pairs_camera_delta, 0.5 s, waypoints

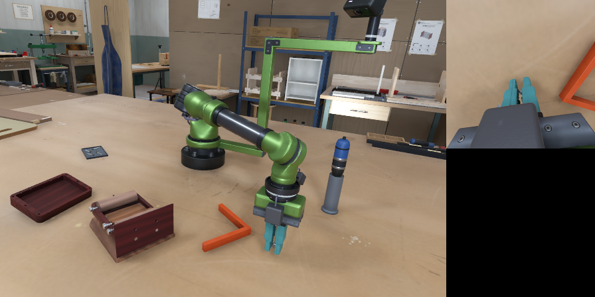R 110 209 639, -6 94 33, -90 -20 40, 11. Camera 450, 5 -94 -35

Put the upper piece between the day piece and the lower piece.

position x=-153 y=-107 z=-14 rotation rx=+7.6 ry=+5.6 rz=+9.8 grip=-4
